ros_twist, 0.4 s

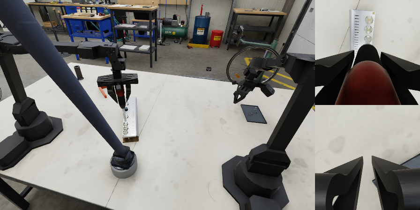R 433 -434 96, 4 12 -99, 90 -43 -1, 11. L 174 68 189, 0 -2 -100, -40 92 -2, 35. Camera -310 -211 571, 77 20 -60, 26 -97 1

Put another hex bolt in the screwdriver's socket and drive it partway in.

right_twist: {linear: {x: 0.061, y: -0.180, z: -0.075}, angular: {x: -0.23, y: 0.11, z: -0.35}}
right_gripper: {position: 0.011}
left_twist: {linear: {x: 0.000, y: 0.000, z: 0.000}, angular: {x: 0.00, y: 0.00, z: 0.00}}
left_gripper: {position: 0.024}
